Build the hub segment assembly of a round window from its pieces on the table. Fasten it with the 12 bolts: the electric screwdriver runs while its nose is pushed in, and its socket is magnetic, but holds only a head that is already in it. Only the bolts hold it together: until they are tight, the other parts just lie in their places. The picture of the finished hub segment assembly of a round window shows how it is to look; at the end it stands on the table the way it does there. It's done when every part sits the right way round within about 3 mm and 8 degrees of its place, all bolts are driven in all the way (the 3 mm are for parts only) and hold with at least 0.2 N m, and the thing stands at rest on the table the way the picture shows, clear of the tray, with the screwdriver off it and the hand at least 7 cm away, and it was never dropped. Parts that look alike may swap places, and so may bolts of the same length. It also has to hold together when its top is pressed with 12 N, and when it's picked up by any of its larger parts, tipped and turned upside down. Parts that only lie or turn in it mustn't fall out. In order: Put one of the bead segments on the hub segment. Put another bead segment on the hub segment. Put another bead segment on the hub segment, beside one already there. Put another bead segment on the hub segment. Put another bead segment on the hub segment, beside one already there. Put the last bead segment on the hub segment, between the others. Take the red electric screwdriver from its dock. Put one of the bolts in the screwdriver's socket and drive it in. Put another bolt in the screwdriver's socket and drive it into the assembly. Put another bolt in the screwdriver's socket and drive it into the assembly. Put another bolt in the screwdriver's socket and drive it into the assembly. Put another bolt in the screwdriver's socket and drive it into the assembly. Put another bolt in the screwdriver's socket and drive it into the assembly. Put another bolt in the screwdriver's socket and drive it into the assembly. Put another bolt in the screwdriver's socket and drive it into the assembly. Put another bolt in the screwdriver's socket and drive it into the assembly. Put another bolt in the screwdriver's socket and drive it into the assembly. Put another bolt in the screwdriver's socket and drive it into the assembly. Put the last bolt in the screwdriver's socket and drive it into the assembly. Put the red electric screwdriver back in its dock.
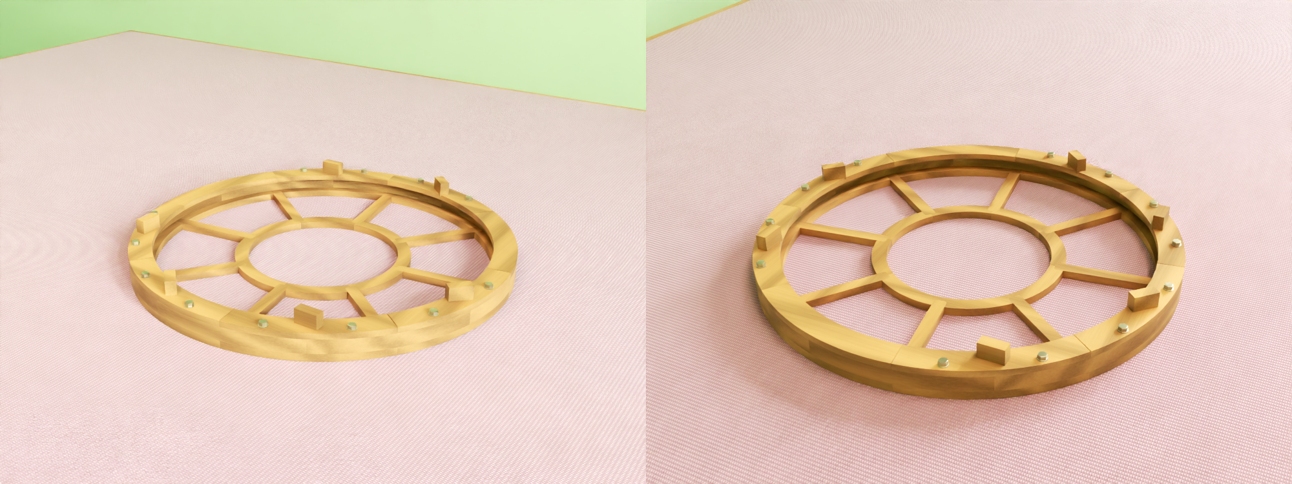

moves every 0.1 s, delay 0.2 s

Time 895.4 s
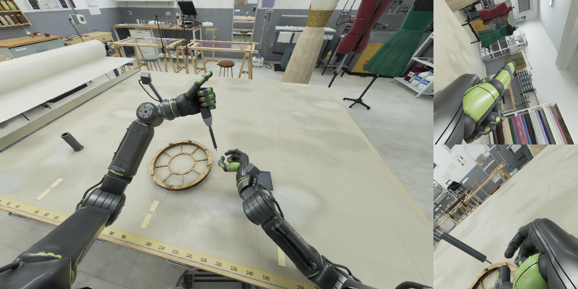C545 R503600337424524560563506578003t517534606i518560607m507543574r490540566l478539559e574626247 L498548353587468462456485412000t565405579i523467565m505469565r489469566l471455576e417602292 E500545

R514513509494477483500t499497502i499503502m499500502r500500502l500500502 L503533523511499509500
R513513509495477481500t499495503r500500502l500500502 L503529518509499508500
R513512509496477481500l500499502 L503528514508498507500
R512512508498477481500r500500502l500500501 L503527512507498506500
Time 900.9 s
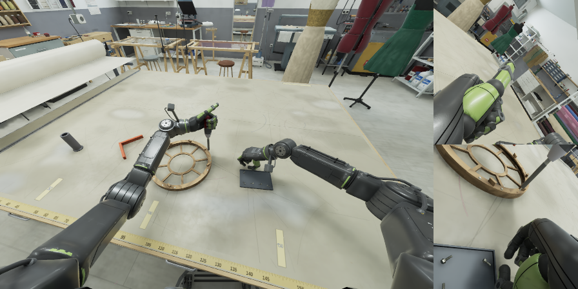C545 R533642354493600504418492556002t517535606i518559607m506543574r490540566l479539559e603584282 L502591373592504461461504408000t565405579i523467565m505469565r489469566l471455576e430601296 E500545

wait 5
L499499498
L499502498
L498504498
L499503498
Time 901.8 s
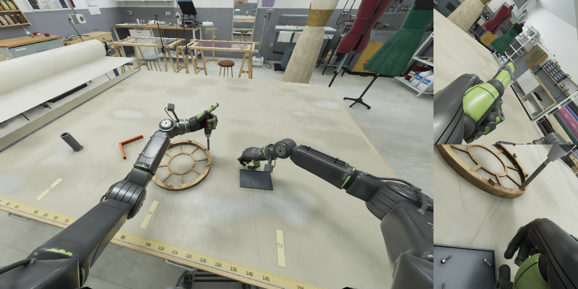C545 R533642354493600504418492556002t517535606i518559607m506543574r490540566l479539559e603584282 L502591373592504461461504408000t565405579i523467565m505469565r489469566l471455576e430601296 E500545

hold
L500499499
L499500500
hold
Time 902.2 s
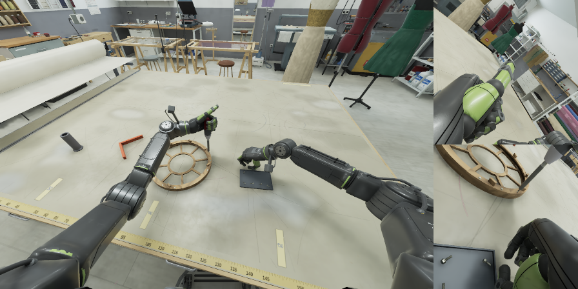C545 R533642354493600504418492556002t517535606i518559607m506543574r490540566l479539559e603584282 L501593372592504461461504408000t565405579i523467565m505469565r489469566l471455576e430602295 E500545

L500499499
hold
L500500498
L499501498
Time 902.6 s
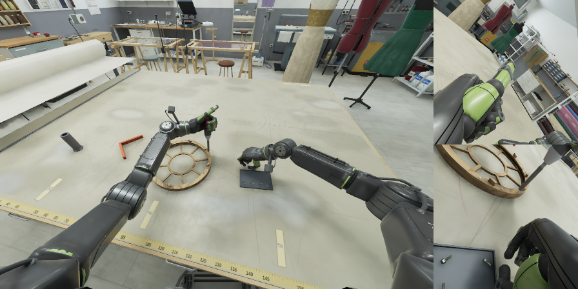C545 R533642354493600504418492556002t517535606i518559607m506543574r490540566l479539559e603584282 L502593373592503461461504408000t565405579i523467565m505469565r489469566l471455576e431601296 E500545

hold
L499499499
L499499499
hold
